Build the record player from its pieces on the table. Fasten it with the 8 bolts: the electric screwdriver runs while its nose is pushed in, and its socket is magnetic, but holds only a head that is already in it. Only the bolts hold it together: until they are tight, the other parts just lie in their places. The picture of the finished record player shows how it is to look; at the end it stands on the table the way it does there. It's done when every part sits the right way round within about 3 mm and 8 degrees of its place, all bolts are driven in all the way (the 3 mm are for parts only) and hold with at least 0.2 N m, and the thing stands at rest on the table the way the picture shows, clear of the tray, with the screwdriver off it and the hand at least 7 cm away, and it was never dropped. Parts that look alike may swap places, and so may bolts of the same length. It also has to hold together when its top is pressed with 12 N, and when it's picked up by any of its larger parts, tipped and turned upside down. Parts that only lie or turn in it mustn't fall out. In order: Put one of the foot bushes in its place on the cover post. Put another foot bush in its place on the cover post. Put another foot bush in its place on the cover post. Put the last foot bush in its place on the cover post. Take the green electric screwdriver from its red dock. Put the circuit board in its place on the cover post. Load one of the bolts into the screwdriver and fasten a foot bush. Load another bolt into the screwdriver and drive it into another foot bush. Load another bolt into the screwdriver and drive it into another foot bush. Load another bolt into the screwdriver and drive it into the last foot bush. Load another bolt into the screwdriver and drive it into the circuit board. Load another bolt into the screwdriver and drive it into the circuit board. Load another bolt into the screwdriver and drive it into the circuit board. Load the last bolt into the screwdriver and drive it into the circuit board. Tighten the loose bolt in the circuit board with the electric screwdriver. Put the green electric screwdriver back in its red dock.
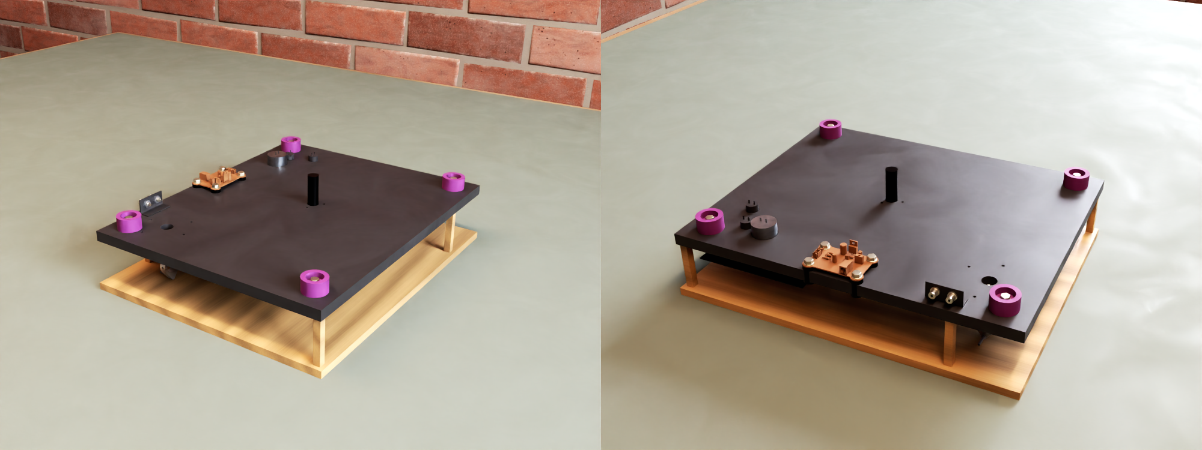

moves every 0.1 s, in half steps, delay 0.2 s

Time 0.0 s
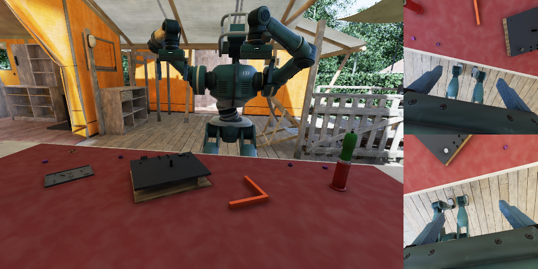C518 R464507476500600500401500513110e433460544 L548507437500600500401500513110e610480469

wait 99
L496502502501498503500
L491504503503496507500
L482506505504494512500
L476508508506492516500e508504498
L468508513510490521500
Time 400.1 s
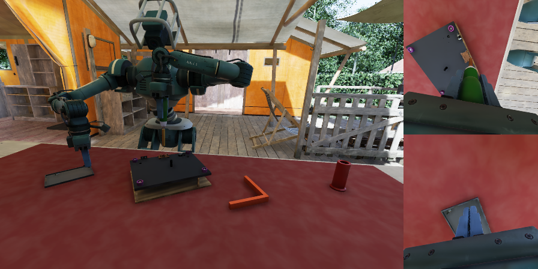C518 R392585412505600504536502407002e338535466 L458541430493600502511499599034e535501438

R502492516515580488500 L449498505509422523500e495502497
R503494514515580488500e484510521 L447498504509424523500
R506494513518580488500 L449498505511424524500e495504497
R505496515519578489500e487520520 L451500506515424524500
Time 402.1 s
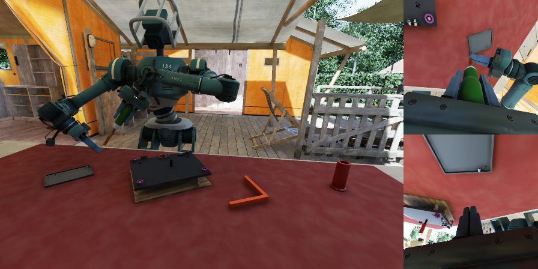C518 R395578428563576518450522584002e328544485 L418546431443581487421441481034e523514433

R501494506530536498500
R502498504518524498500
R502498501508510498500
hold
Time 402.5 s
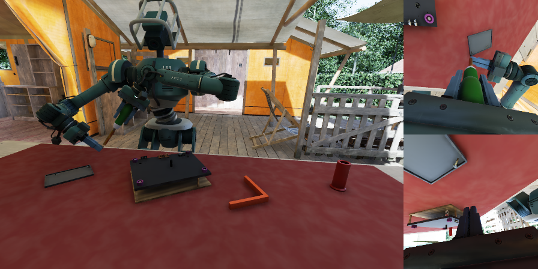C518 R396576429569571516476502597002e327545488 L418546431443581487421441481034e523513433

R500500500500500500500
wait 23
L498502506
L494504513
L492506516
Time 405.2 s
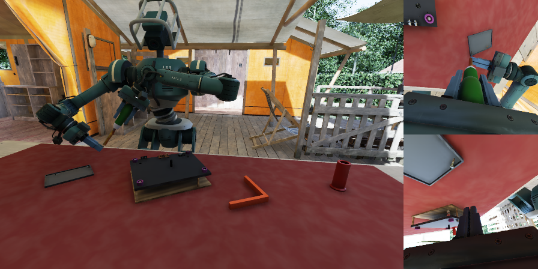C518 R396576429569570516477501597002e327545488 L418546431443581487421441481034e523514433

L491506511
R500498500 L492508505
L493508500
L497506498
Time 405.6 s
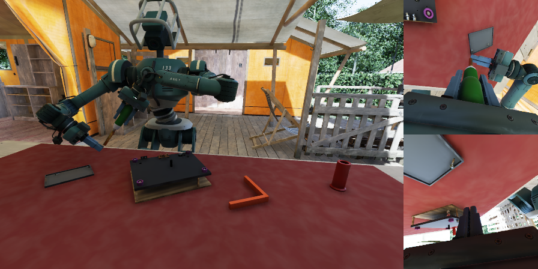C518 R396576429569570516477501597002e327545488 L416548434443581487421441481034e521515432

hold
hold
hold
hold
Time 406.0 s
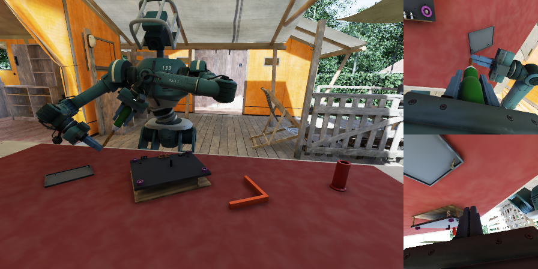C518 R396576429569570516477501597002e327545488 L415549434443581487421441481034e521515432

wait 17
L497502501
L492510497
L486516496
L486514496
R503494502501500498500 L489508498
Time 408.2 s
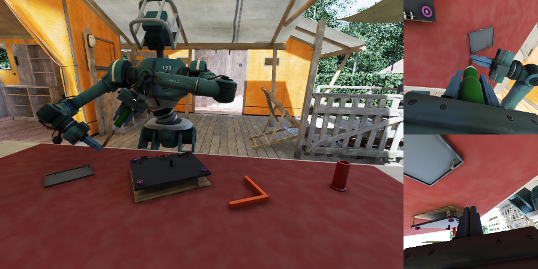C518 R396577429569571516477501597001e326545488 L415549433443581487421441481034e520516432

hold
L496502500
L500496500
L504492500
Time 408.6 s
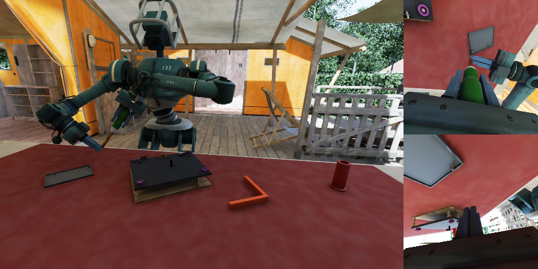C518 R395577429568571516477500597002e326545488 L414550433443581487421442480034e519516432

L503494499
L500498500
hold
hold
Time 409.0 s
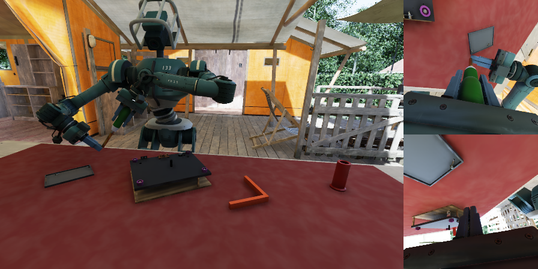C518 R396576429569571516477500597001e326545488 L414549433443581487421442481034e520515432

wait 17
R502502501500500500514
R502502501500500500510
hold
R500500500 L497498501
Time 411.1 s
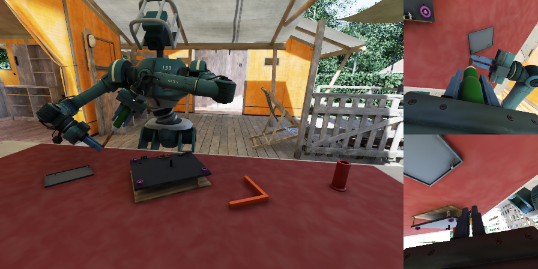C518 R396576429569571516477500597011e327545488 L414549433443581486421442481034e520515432

hold
hold
hold
hold
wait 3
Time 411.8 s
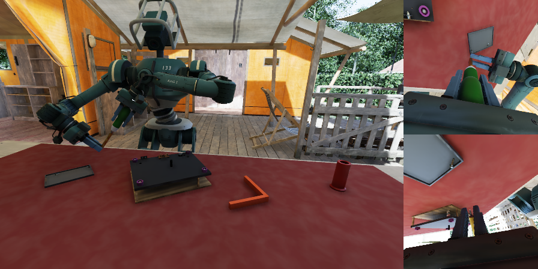C518 R396576429569571516477500597012e327545488 L414549433443581487421441481034e519516432

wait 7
R494494498498496499500 L506492502498502499500
R478480493494490498500 L522474502498504499500
R468476491482478498500 L538460501494514494500
R470488490468458498500 L551466495485536483500
R479504491459442497500 L555478488477554473500
